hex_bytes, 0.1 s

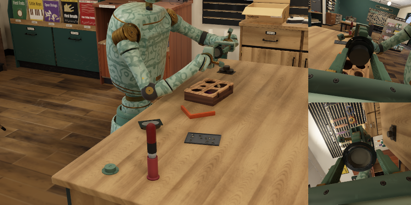R 310 630 2244, 47 0 88, -1 100 1, 74. L 331 630 2282, -47 0 -88, -88 0 47, 52. Base. Camera 855, -1 38 93, 100 3 0

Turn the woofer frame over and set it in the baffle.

8008008008008008007268008007ED800800800867800800800
